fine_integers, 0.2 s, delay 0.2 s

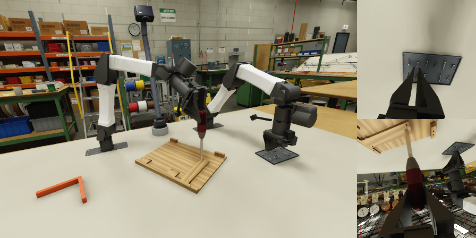R 379 69 953, 76 34 -56, -41 91 0, 35. L 456 351 796, 0 0 -100, 12 99 0, 11. Camera 891 -222 1161, -88 34 -33, 38 93 -5
37904,6889,95273,-4579,21233,2420,3491,45579,35077,79599,-1953,-31327,-44,1068

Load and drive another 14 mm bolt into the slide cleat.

37833,6967,94919,-4579,21233,2420,2491,45457,35238,78117,-1308,-31359,-63,1052
